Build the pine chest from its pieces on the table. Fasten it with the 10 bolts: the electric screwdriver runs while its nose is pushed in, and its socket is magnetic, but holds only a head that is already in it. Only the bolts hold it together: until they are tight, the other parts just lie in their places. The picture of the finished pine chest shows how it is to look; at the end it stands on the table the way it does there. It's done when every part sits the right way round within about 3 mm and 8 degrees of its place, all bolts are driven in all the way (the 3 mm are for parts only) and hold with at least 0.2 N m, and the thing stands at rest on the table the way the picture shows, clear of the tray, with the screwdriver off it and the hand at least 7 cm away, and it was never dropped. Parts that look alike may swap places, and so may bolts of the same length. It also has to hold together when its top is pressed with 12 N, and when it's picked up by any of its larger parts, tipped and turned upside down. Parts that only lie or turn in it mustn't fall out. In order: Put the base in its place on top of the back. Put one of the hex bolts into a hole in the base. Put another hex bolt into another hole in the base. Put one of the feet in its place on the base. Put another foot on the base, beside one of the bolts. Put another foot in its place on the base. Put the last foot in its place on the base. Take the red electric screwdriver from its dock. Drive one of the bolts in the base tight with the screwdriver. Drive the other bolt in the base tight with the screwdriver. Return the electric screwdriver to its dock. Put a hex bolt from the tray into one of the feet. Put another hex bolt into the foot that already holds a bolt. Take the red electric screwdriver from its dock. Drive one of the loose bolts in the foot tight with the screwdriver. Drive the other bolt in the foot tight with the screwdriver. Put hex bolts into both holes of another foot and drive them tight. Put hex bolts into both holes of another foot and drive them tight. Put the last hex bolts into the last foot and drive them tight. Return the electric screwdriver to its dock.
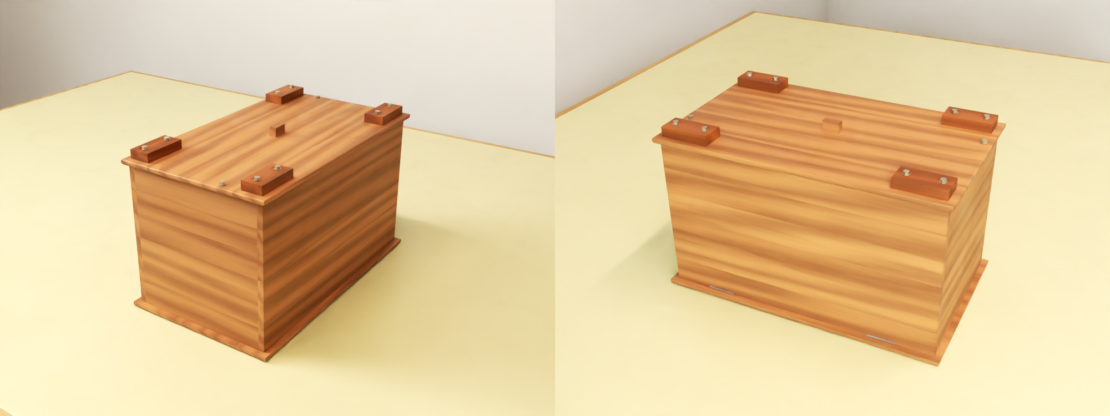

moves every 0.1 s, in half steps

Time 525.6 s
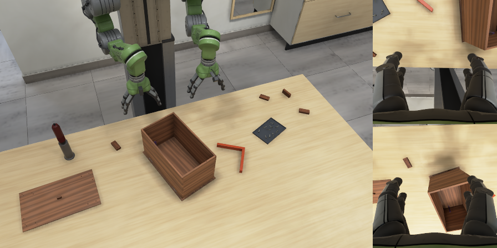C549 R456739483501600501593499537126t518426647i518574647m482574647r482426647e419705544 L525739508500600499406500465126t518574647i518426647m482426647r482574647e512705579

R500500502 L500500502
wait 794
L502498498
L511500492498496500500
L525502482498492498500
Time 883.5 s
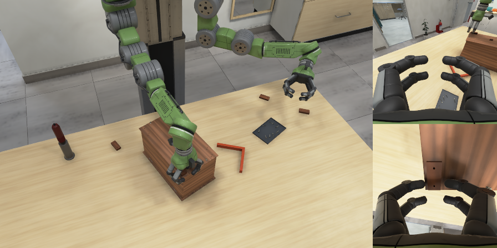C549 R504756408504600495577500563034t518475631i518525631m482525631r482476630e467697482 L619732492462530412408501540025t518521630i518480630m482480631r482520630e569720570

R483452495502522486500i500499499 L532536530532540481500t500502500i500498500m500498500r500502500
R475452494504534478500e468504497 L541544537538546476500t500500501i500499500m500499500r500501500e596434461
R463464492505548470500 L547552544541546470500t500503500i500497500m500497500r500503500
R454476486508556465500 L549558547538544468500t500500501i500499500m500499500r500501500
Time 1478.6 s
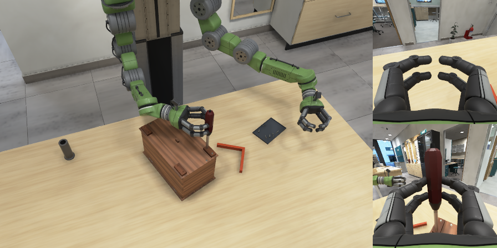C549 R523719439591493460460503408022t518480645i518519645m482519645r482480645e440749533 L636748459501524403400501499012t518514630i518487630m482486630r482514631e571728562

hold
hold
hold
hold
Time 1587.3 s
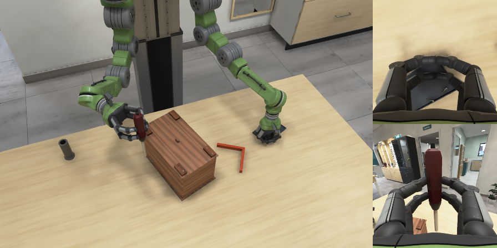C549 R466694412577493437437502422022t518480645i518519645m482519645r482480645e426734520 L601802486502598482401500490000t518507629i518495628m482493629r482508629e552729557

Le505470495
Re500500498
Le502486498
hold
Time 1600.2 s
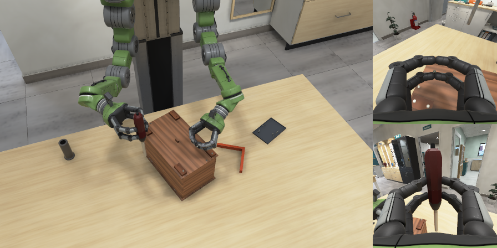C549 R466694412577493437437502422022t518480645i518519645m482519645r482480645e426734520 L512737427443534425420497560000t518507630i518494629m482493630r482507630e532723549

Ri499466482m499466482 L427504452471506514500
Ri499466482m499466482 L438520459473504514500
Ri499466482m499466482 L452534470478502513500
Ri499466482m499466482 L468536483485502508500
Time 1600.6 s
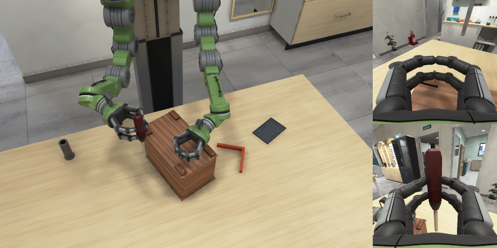C549 R466694412577493437437503422022t518480645i518519645m482519645r482480645e426734520 L498741418438515423422500563000t518507630i518494629m482493630r482507630e528728542

Ri499466482m499466482 L485528493491500503500
Ri499466482m499466482 L494516499
Ri499466482m499466482
Ri499466482m499466482 L501500504500500502500
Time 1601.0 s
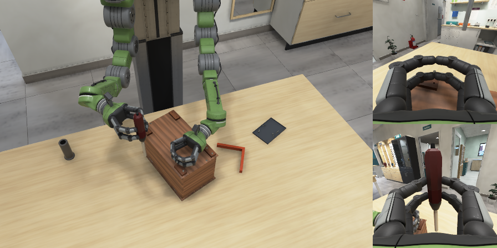C549 R466694412577493437437502422022t518480645i518519645m482519645r482480645e426734520 L495745416438511423422501563000t518507630i518494629m482493630r482507630e527730541

Ri499466482m499466482
Ri499466482m499466482
Ri499466482m499466482
Ri499466482m499466482
Ri499466482m499466482
Ri499466482m499466482
Ri499466482m499466482
Ri499466482m499466482
Ri499466482m499466482
Ri499466482m499466482
Ri499466482m499466482
Ri499466482m499466482
Ri499466482m499466482
Ri499466482m499466482
Ri499466482m499466482
Ri499466482m499466482
Ri499466482m499466482
Ri499466482m499466482
Ri499466482m499466482
Ri499466482m499466482
Ri499466482m499466482
Ri499466482m499466482
Ri499466482m499466482
Ri499466482m499466482
Ri499466482m499466482
Ri499466482m499466482
Ri499466482m499466482
Ri499466482m499466482
Ri499466482m499466482
Ri499466482m499466482
Ri499466482m499466482
Ri499466482m499466482
Ri499466482m499466482
Ri499466482m499466482
Ri499466482m499466482
Ri499466482m499466482
Ri499466482m499466482
Ri499466482m499466482
Ri499466482m499466482
Ri499466482m499466482
Ri499466482m499466482
Ri499466482
Ri499466482
Ri499466482r499534483
Ri499466482r499534483
Ri499466482m499466482
Ri499466482m499466482r499534482
Ri499466482m499466482r499534482
Ri499466482m499466482
Ri499466482r499534483
Ri499466482r499534483
Ri499466482m499466482r499534482
Ri499466482m499466482r499534482
Ri499466482m499466482
Ri499466482r499534483
Ri499466482r499534483
Ri499466482m499466482r499534482
Ri499466482m499466482r499534482
Ri499466482r499534483
Ri499466482r499534483
Ri499466482m499466482r499534482
Ri499466482m499466482r499534482
Ri499466482r499534483
Ri499466482r499534483
Ri499466482r499534483
Ri499466482m499466482r499534482
Ri499466482m499466482r499534482
Ri499466482r499534483
Ri499466482r499534483
Ri499466482r499534483
Ri499466482m499466482r499534482
Ri499466482m499466482r499534482
Ri499466482r499534483
Ri499466482r499534483
Ri499466482r499534483
Ri499466482m499466482r499534482
Ri499466482m499466482r499534482
Ri499466482r499534483
Ri499466482r499534483
Ri499466482r499534483
Ri499466482r499534483
Ri499466482r499534483
Ri499466482r499534483
Ri499466482r499534483
Ri499466482r499534483
Ri499466482r499534483
Ri499466482r499534483 L504508503
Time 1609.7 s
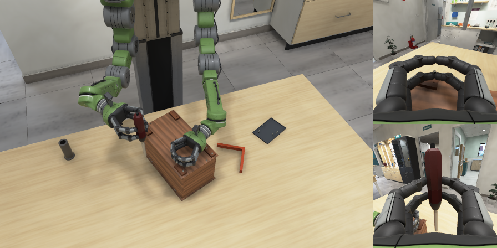C549 R466694412577493437437502422022t518480645i518519645m482519645r482480645e426734520 L495745416437511423422501563000t518507630i518494629m482493630r482507630e527731541

Ri499466482r499534483 L504516503
Ri499466482r499534483 L504514503
Ri499466482r499534483
Ri499466482r499534483
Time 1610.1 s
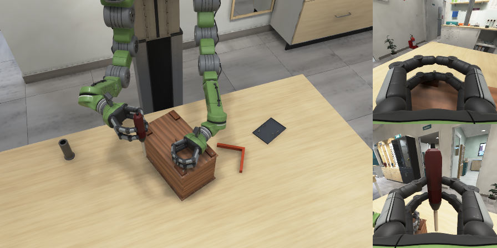C549 R466694412577493437437502422022t518480645i518519645m482519645r482480645e426734520 L496747416437510423422501563000t518507630i518494629m482493630r482507630e528731540

Ri499466482r499534483
Ri499466482r499534483
Ri499466482r499534483
Ri499466482r499534483
Ri499466482r499534483
Ri499466482r499534483
Ri499466482r499534483
Ri499466482r499534483
Ri499466482r499534483
Ri499466482r499534483
Ri499466482r499534483
Ri499466482r499534483
Ri499466482r499534483
Ri499466482r499534483
Ri499466482r499534483
Ri499466482r499534483
Ri499466482r499534483
Ri499466482r499534483
Ri499466482r499534483
Ri499466482r499534483
Ri499466482r499534483
Ri499466482r499534483
Ri499466482r499534483
Ri499466482r499534483
Ri499466482r499534483
Ri499466482r499534483
Ri499466482r499534483 L501498504500500502500
Ri499466482r499534483 L501498504499500504500
Ri499466482r499534483 L501498504499500504500
Ri499466482r499534483
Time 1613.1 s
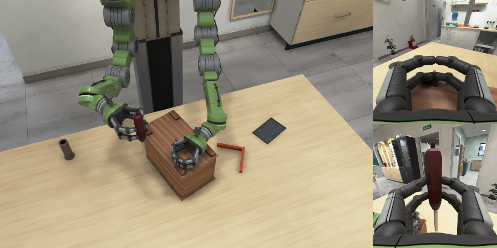C549 R466694412577493437437502422022t518480645i518519645m482519645r482480645e426734520 L496748416437509423422499563000t518507630i518494629m482493630r482507630e528732541

Ri499466482r499534483
Ri499466482r499534483
Ri499466482r499534483
Ri499466482r499534483
Ri499466482r499534483
Ri499466482r499534483
Ri499466482r499534483
Ri499466482r499534483
Ri499466482r499534483
Ri499466482r499534483
Ri499466482r499534483
Ri499466482r499534483
Ri499466482r499534483
Ri499466482r499534483
Ri499466482r499534483
Ri499466482r499534483
Ri499466482r499534483
Ri499466482r499534483
Ri499466482r499534483
Ri499466482r499534483
Ri499466482r499534483
Ri499466482r499534483
Ri499466482r499534483
Ri499466482r499534483
Ri499466482r499534483
Ri499466482r499534483
Ri499466482r499534483
Ri499466482r499534483
Ri499466482r499534483
Ri499466482r499534483
Ri499466482r499534483
Ri499466482r499534483
Ri499466482r499534483
Ri499466482r499534483
Ri499466482r499534483
Ri499466482r499534483
Ri499466482r499534483
Ri499466482r499534483
Ri499466482r499534483
Ri499466482r499534483
Ri499466482r499534483
Ri499466482r499534483
Ri499466482r499534483
Ri499466482r499534483
Ri499466482m499466483r499534483
Ri499466482m499466483r499534483
Ri499466482r499534483
Ri499466482r499534483
Ri499466482r499534483
Ri499466482r499534483
Ri499466482r499534483
Ri499466482r499534483
Ri499466482r499534483
Ri499466482r499534483
Ri499466482r499534483 L499502504
Ri499466482r499534483
Ri499466482r499534483 L501502504
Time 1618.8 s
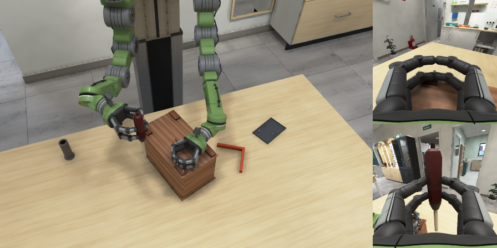C549 R466694412577493437437502422022t518480645i518519645m482519645r482480645e426734520 L496748416437509423422499563000t518507630i518494629m482493630r482507630e528732541

Ri499466482r499534483
Ri499466482r499534483
Ri499466482r499534483
Ri499466482r499534483
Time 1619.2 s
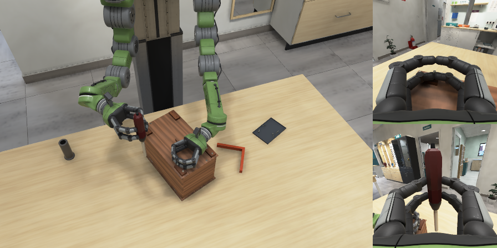C549 R466694412577493437437502422022t518480645i518519645m482519645r482480645e426734520 L496748416437509423422499563000t518507630i518494629m482493630r482507630e528732541

Ri499466482r499534483
Ri499466482m499466482r499534482 Le500510498
Ri499466482m499466482r499534482e500496500
Ri499466482r499534483 Le501504496
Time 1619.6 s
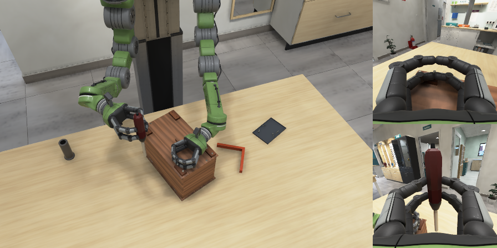C549 R466695412577493437437503422022t518480645i518519645m482519645r482480645e426734520 L496749416437509423422499563000t518507630i518494629m482493630r482507630e528733541

Ri499466482r499534483
Ri499466482r499534483
Ri499466482r499534483
Ri499466482r499534483
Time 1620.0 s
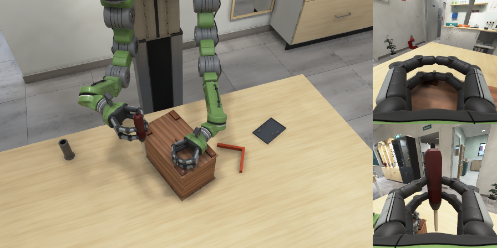C549 R466694412577493437437502422022t518480645i518519645m482519645r482480645e426734520 L496748416437509423422499563000t518507630i518494629m482493630r482507630e528733541

Ri499466482r499534483
Ri499466482r499534483
Ri499466482m499466483r499534483
Ri499466482m499466483r499534483
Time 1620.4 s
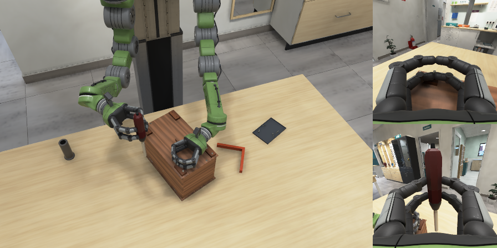C549 R466694412577493437437502422022t518480645i518519645m482519645r482480645e426734520 L496748416437509423422499563000t518507630i518494629m482493630r482507630e528733541

Ri499466482r499534483
Ri499466482r499534483 L501500504
Ri499466482r499534483
Ri499466482m499466482r499534482 Lt500499499i500501499
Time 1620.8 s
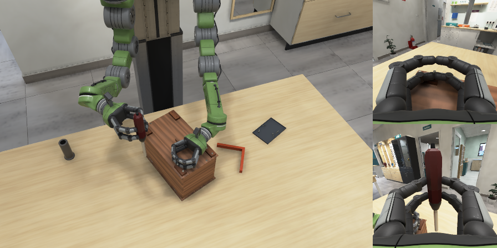C549 R466694412577493437437502422022t518480645i518519645m482519645r482480645e426734520 L496749416437509423422499563000t518507630i518494629m482493630r482507630e528734541

Ri499466482m499466482r499534482 Lt500502500i500498500m500499500r500502500
Ri499466482m499466483r499534483 Lt500505501i500494501m500495501r500505501
Ri499466482m499466483r499534483 Lt500506501i500493501m500493501r500507501
Ri499466482m499466483r499534483 Li500494501
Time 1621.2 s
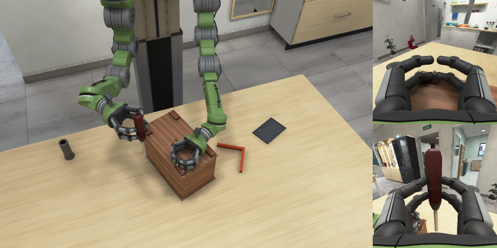C549 R466694412577493437437502422022t518480645i518519645m482519645r482480645e426734520 L496749416437509423422499563006t518512631i518489630m482489630r482511630e528734541

Ri499466482m499466483r499534483
Ri499466482m499466482r499534482 Lt500501500
Ri499466482m499466482r499534482
Ri499466482m499466483r499534483 L499496504
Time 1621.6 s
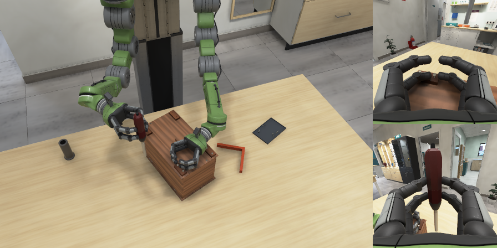C549 R466694412577493437437502422022t518480645i518519645m482519645r482480645e426734520 L496749416437509423422499563012t518514631i518486631m482486631r482514631e528734541

Ri499466482m499466483r499534483 L499492504
Ri499466482m499466483r499534483 L502490502
Ri499466482m499466482r499534482 L502492502
Ri499466482m499466482r499534482
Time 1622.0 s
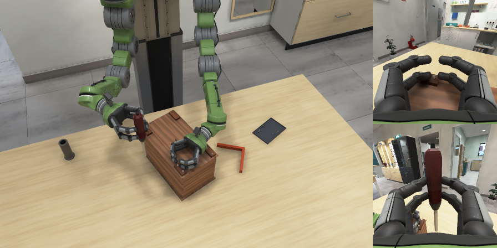C549 R466694412577493437437502422022t518480645i518519645m482519645r482480645e426734520 L496748416437509423422499563012t518514631i518486631m482486631r482514631e528733541

Ri499466482m499466483r499534483
Ri499466482m499466483r499534483
Ri499466482m499466483r499534483 Le500520498
Ri499466482m499466482r499534482e500500498
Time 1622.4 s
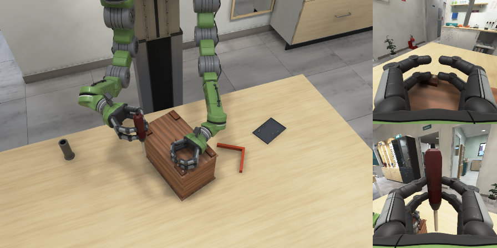C549 R466694412577493437437502422022t518480645i518519645m482519645r482480645e426734520 L496748416437509423422499563012t518514631i518486631m482486631r482514631e528735541

Ri499466482m499466482r499534482 Le500510498
Ri499466482m499466483r499534483
Ri499466482m499466483r499534483
Ri499466482m499466483r499534483
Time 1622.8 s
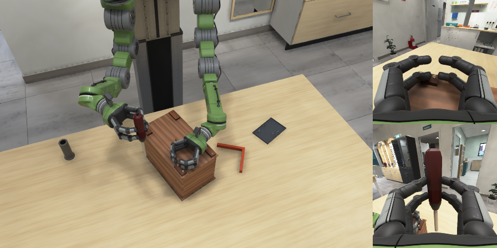C549 R466694412577493437437502422022t518480645i518519645m482519645r482480645e426734520 L496748416437509423422499563012t518514631i518486631m482486631r482514631e528736541

Ri499466482m499466482r499534482
Ri499466482m499466482r499534482
Ri499466482m499466483r499534483
Ri499466482m499466483r499534483
Ri499466482m499466483r499534483
Ri499466482m499466482r499534482
Ri499466482m499466482r499534482
Ri499466482m499466483r499534483
Ri499466482m499466483r499534483
Ri499466482m499466483r499534483
Ri499466482m499466482r499534483
Ri499466482m499466482r499534483
Ri499466482m499466483r499534483
Ri499466482m499466483r499534483
Ri499466482m499466483r499534483
Ri499466482m499466482r499534483
Ri499466482m499466482r499534483
Ri499466482m499466483r499534483
Ri499466482m499466483r499534483
Ri499466482m499466483r499534483
Ri499466482m499466482r499534483
Ri499466482m499466482r499534483
Ri499466482m499466483r499534483
Ri499466482m499466483r499534483
Ri499466482m499466483r499534483
Ri499466482m499466482r499534483
Ri499466482m499466482r499534483
Ri499466482m499466483r499534483
Ri499466482m499466483r499534483
Ri499466482m499466482r499534483
Ri499466482m499466482r499534483
Ri499466482m499466483r499534483
Ri499466482m499466483r499534483
Ri499466482m499466482r499534483
Ri499466482m499466482r499534483
Ri499466482m499466483r499534483
Ri499466482m499466483r499534483
Ri499466482m499466482r499534483
Ri499466482m499466482r499534483
Ri499466482m499466483r499534483
Ri499466482m499466483r499534483
Ri499466482m499466482r499534483
Ri499466482m499466482r499534483
Ri499466482m499466482r499534483
Ri499466482m499466483r499534483
Ri499466482m499466483r499534483
Ri499466482m499466482r499534483
Ri499466482m499466482r499534483
Ri499466482m499466482r499534483
Ri499466482m499466483r499534483
Ri499466482m499466483r499534483
Ri499466482m499466482r499534483
Ri499466482m499466482r499534483
Ri499466482m499466482r499534483
Ri499466482m499466483r499534483
Ri499466482m499466483r499534483
Ri499466482m499466482r499534483
Ri499466482m499466482r499534483
Ri499466482m499466482r499534483
Ri499466482m499466483r499534483
Ri499466482m499466483r499534483
Ri499466482m499466482r499534483
Ri499466482m499466482r499534483
Ri499466482m499466482r499534483
Ri499466482m499466483r499534483
Ri499466482m499466483r499534483
Ri499466482m499466482r499534483
Ri499466482m499466482r499534483
Ri499466482m499466482r499534483
Ri499466482m499466483r499534483
Ri499466482m499466483r499534483
Ri499466482m499466482r499534483
Ri499466482m499466482r499534483
Ri499466482m499466482r499534483
Ri499466482m499466483r499534483
Ri499466482m499466483r499534483
Ri499466482m499466482r499534483
Ri499466482m499466482r499534483
Ri499466482m499466482r499534483
Ri499466482m499466483r499534483
Ri499466482m499466483r499534483
Ri499466482m499466482r499534483
Ri499466482m499466482r499534483
Ri499466482m499466482r499534483
Ri499466482m499466483r499534483
Ri499466482m499466483r499534483
Ri499466482m499466482r499534483
Ri499466482m499466482r499534483
Ri499466482m499466482r499534483
Ri499466482m499466482r499534483
Ri499466482m499466483r499534483
Ri499466482m499466483r499534483
Ri499466482m499466482r499534483
Ri499466482m499466482r499534483
Ri499466482m499466482r499534483
Ri499466482m499466482r499534483
Ri499466482m499466482r499534483
Ri499466482m499466483r499534483
Ri499466482m499466483r499534483
Ri499466482m499466482r499534483
Ri499466482m499466482r499534483
Ri499466482m499466482r499534483
Ri499466482m499466482r499534483
Ri499466482m499466482r499534483
Ri499466482m499466482r499534483
Ri499466482m499466482r499534483
Ri499466482m499466483r499534483
Ri499466482m499466483r499534483
Ri499466482m499466482r499534483
Ri499466482m499466482r499534483
Ri499466482m499466482r499534483
Ri499466482m499466482r499534483
Ri499466482m499466482r499534483
Ri499466482m499466482r499534483
Ri499466482m499466482r499534483
Ri499466482m499466482r499534483
Ri499466482m499466483r499534483
Ri499466482m499466483r499534483
Ri499466482m499466482r499534483
Ri499466482m499466482r499534483
Ri499466482m499466482r499534483
Ri499466482m499466482r499534483
Ri499466482m499466482r499534483
Ri499466482m499466482r499534483
Ri499466482m499466482r499534483
Ri499466482m499466483r499534483
Ri499466482m499466483r499534483
Ri499466482m499466482r499534483
Ri499466482m499466482r499534483
Ri499466482m499466482r499534483
Ri499466482m499466482r499534483
Ri499466482m499466482r499534483
Ri499466482m499466482r499534483
Ri499466482m499466482r499534483
Ri499466482m499466482r499534483
Ri499466482m499466483r499534483
R508498503i499466482m499466483r499534483 L503492507
R518502503i499466482m499466482r499534483 L505484509
R536506502i499466482m499466482r499534483 L516472517500498500500
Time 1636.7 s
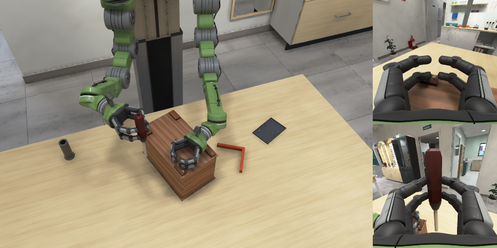C549 R467695412577493437437502422022t518480645i518519645m482519645r482480645e427735520 L496747417437509423422499563012t518514631i518486631m482486631r482514631e528736542

R552512502i499466482m499466482r499534483 L528460527500496500500
R569518501i499466482m499466482r499534483 L544458542502492500500
R583522501i499466482m499466482r499534483 L558460552502488498500
R589528500i499466482m499466482r499534483 L572472558502486498500
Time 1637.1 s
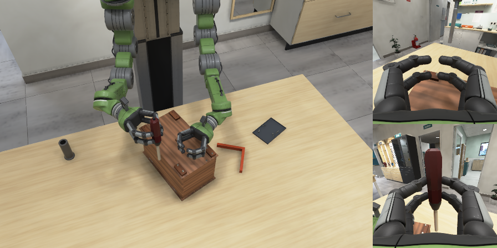C549 R481699411578493437437503422022t518480645i518519645m482519645r482480645e431736521 L505739424442511419419499558012t518514631i518486631m482486631r482514631e529737550

R585534502i499466482m499466483r499534483 L581486560502484498500
R574536504i499466482m499466482r499534483 L583502562502484498500
R560536504i499466482m499466482r499534483 L583508562502486498500
R540528503i499466482m499466482r499534483 L583514562502488498500
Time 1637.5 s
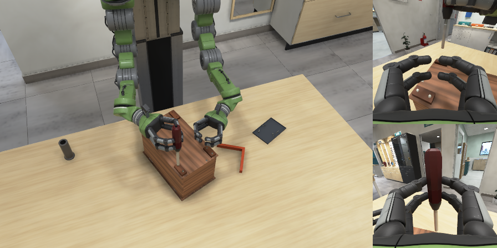C549 R497707411577493437437502422022t518480645i518519645m482519645r482480645e437739522 L522738436452513414413499549012t518514631i518486631m482486631r482514631e531740564

R524518504i499466482m499466482r499534483 L585518561502488498500
R512508504i499466482m499466482r499534483 L585522561500488498500
Ri499466482m499466482r499534483 L583524560500490498500
Ri499466482m499466483r499534483 L583526560502490498500
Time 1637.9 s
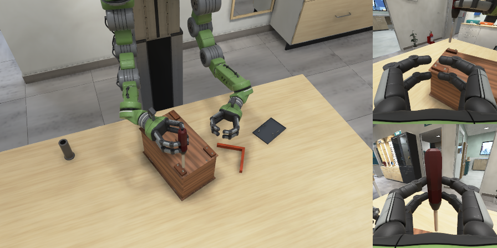C549 R500710411577493437437502422022t518480645i518519645m482519645r482480645e438740522 L540743448459515410409500541012t518514631i518486631m482486631r482514631e533743574

Ri499466482m499466483r499534483 L584528558502490498500
Ri499466482m499466482r499534483 L582532558502488498500
Ri499466482m499466482r499534483 L579534560502488498500
Ri499466482m499466482r499534483 L579534562502490500500
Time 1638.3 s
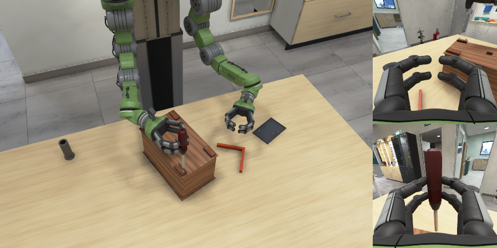C549 R500710411577493437437502422022t518480645i518519645m482519645r482480645e438740522 L557749460467517407406500534012t518514631i518486631m482486631r482514631e533745580

Ri499466482m499466482r499534483 L579532562502490498500
Ri499466482m499466482r499534483 L579534562502490498500
Ri499466482m499466482r499534483 L579534560502490498500
Ri499466482m499466482r499534483 L580536558502488498500
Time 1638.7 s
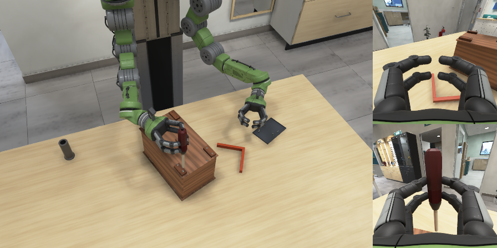C549 R500710411577493437437502422022t518480645i518519645m482519645r482480645e438740522 L574756472474519405404500527012t518514631i518486631m482486631r482514631e534747584

Ri499466482m499466483r499534483 L576538557502488498500
Ri499466482m499466483r499534483 L576538557502488500500
Ri499466482m499466482r499534483 L576536555502488500500
Ri499466482m499466482r499534483 L576534555504488499500
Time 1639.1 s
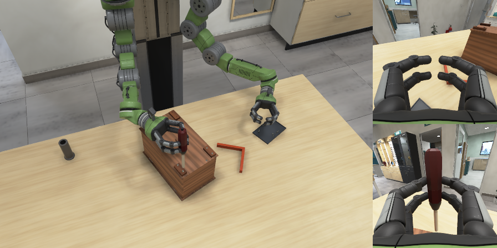C549 R500710411577493437437502422022t518480645i518519645m482519645r482480645e438740522 L589764482481520404402500520012t518514631i518486631m482486631r482514631e537749585

Ri499466482m499466482r499534483 L576534557504486499500
Ri499466482m499466482r499534483 L578534557504484499500
Ri499466482m499466482r499534483 L576534553504482499500
Ri499466482m499466482r499534483 L571534548504482499500
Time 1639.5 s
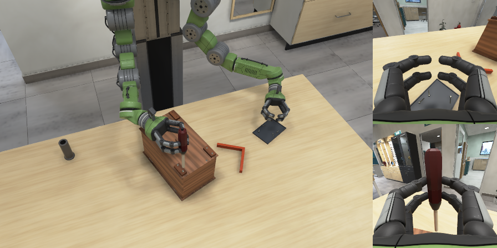C549 R500710411577493437437502422022t518480645i518519645m482519645r482480645e438740522 L605771494490522403400500510012t518514631i518486631m482486631r482514631e542749586

Ri499466482m499466482r499534483 L562532543504484499500
Ri499466482m499466483r499534483 L545522532504488499500
Ri499466482m499466483r499534483 L529514521502490498500
Ri499466482m499466482r499534483 L513506510
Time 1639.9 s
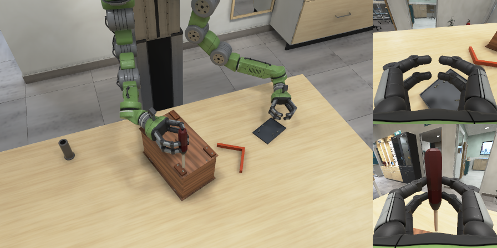C549 R500710411577493437437502422022t518480645i518519645m482519645r482480645e438740522 L618778501501525403400501499012t518514631i518486631m482486631r482514631e545750587

Ri499466482m499466482r499534483
Ri499466482m499466482r499534483 L500498502
Ri499466482m499466482r499534483
Ri499466482m499466482r499534483
Ri499466482m499466482r499534483
Ri499466482m499466482r499534483
Ri499466482m499466482r499534483
Ri499466482m499466482r499534483
Ri499466482m499466483r499534483
Ri499466482m499466483r499534483
Ri499466482m499466482r499534483
Ri499466482m499466482r499534483
Ri499466482m499466482r499534483
Ri499466482m499466482r499534483
Ri499466482m499466482r499534483
Ri499466482m499466482r499534483
Ri499466482m499466482r499534483
Ri499466482m499466482r499534483
Ri499466482m499466483r499534483
Ri499466482m499466483r499534483
Ri499466482m499466482r499534483
Ri499466482m499466482r499534483
Ri499466482m499466482r499534483
Ri499466482m499466482r499534483
Ri499466482m499466482r499534482
Ri499466482m499466482r499534482
Ri499466482m499466482r499534483
Ri499466482m499466482r499534483
Ri499466482m499466482r499534483
Ri499466482m499466482r499534483
Ri499466482m499466482r499534483
Ri499466482m499466482r499534482
Ri499466482m499466482r499534482
Ri499466482m499466482r499534483
Ri499466482m499466482r499534483
Ri499466482m499466482r499534483
Ri499466482m499466482r499534483
Ri499466482m499466482r499534482
Ri499466482m499466482r499534482
Ri499466482m499466482r499534483
Ri499466482m499466482r499534483
Ri499466482m499466482r499534483
Ri499466482m499466482r499534483
Ri499466482m499466482r499534482
Ri499466482m499466482r499534482
Ri499466482m499466482r499534483
Ri499466482m499466482r499534483
Ri499466482m499466482r499534483
Ri499466482m499466482r499534483
Ri499466482m499466482r499534482
Ri499466482m499466482r499534482
Ri499466482m499466482r499534483
Ri499466482m499466482r499534483
Ri499466482m499466482r499534483
Ri499466482m499466482r499534483
Ri499466482m499466482r499534482
Ri499466482m499466482r499534482
Ri499466482m499466482r499534483
Ri499466482m499466482r499534483
Ri499466482m499466482r499534483
Ri499466482m499466482r499534483
Ri499466482m499466483r499534483
Ri499466482m499466482r499534482
Ri499466482m499466482r499534483
Ri499466482m499466482r499534483
Ri499466482m499466482r499534483
Ri499466482m499466482r499534482
Ri499466482m499466482r499534482
Ri499466482m499466482r499534483
Ri499466482m499466482r499534483
Ri499466482m499466482r499534483
Ri499466482m499466482r499534483
Ri499466482m499466482r499534482
Ri499466482m499466482r499534482
Ri499466482m499466482r499534483
Ri499466482m499466482r499534483
Ri499466482m499466482r499534483
Ri499466482m499466482r499534483
Ri499466482m499466482r499534482
Ri499466482m499466482r499534482
Ri499466482m499466482r499534483
Ri499466482m499466482r499534483
Ri499466482m499466482r499534483
Ri499466482m499466483r499534483
Ri499466482m499466482r499534482
Ri499466482m499466482r499534483
Ri499466482m499466482r499534483
Ri499466482m499466482r499534483
Ri499466482m499466482r499534482
Ri499466482m499466482r499534482
Ri499466482m499466482r499534483
Ri499466482m499466482r499534483
Ri499466482m499466482r499534483
Ri499466482m499466482r499534483
Ri499466482m499466482r499534482
Ri499466482m499466482r499534482
Ri499466482m499466482r499534483
Ri499466482m499466482r499534483
Ri499466482m499466482r499534483
Ri499466482m499466482r499534483
Ri499466482m499466482r499534482
Ri499466482m499466482r499534482
Ri499466482m499466482r499534483
Ri499466482m499466482r499534483
Ri499466482m499466482r499534483
Ri499466482m499466482r499534483
Ri499466482m499466482r499534483
Ri499466482m498466482r498534483
Ri499466482m498466482r498534483
Ri499466482m498466482r498534483
Ri499466482m498466482r498534482
Ri499466482m498466482r498534482
Ri499466482m498466482r498534483
Ri498466482m498466482r498534483
Ri498466482m498466482r498534483
Ri498466482m498466482r498534483
Ri498466482m498466482r498534483
Ri498466482m498466482r498534483
Ri498466482m498466482r498534483
Ri498466482m498466482r498534483
Ri498466482m498466482r498534483
Ri498466482m498466482r498534483
Ri498466482m498466482r498534483
Ri498466482m498466482r498534483
Ri498466482m498466482r498534483
Ri498466482m498466482r498534483
Ri498466482m498466482r498534483
Ri498466482m498466482r498534483
Ri498466482m498466482r498534483
Ri498466482m498466482r498534483
Ri498466482m498466482r498534483
R498498502r500534482
R498502502
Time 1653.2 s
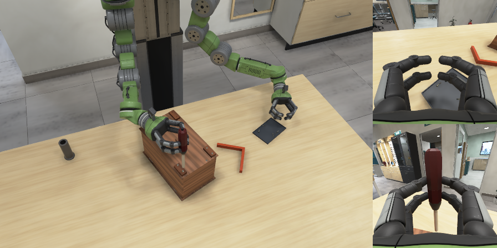C549 R500710411577493437437502422022t518480645i518519645m482519645r482480645e438740522 L619778502502525403400501498012t518514631i518486631m482486631r482514631e545750587

R495506503
R495508503
R495506503
hold
